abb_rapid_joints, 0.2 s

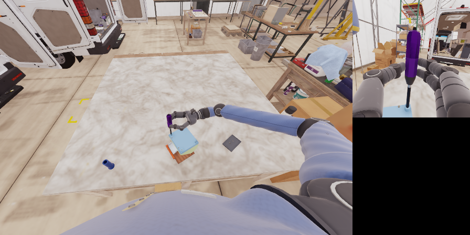R joints 50 50 -80 105 -22 50 132, 578 -8 335, -30 95 4, 95 30 1, 23, tips 0 -24 176, 15 23 177, -15 22 178. Torso joints 904. Base. Head -4 51. Camera 132 -13 953, 62 -4 -78, -7 -100 0
MoveAbsJ [49.7,50.5,-80.0,104.7,-22.5,50.4,132.1], vmax, fine, tool0;
g_MoveTo 23.4;
Set_thumb [0.0,-23.6,176.4];
Set_index [15.2,22.8,177.2];
Set_middle [-15.2,21.9,178.0];
Set_torso [903.6];
Set_base [0.0,0.0,0.0];
Set_head [-3.8,51.3];

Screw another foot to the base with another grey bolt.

MoveAbsJ [39.7,48.2,-64.4,103.9,-36.9,48.6,125.5], vmax, fine, tool0;
g_MoveTo 8.7;
Set_thumb [0.0,6.2,162.5];
Set_index [15.2,0.6,168.2];
Set_middle [-15.2,-2.1,168.8];
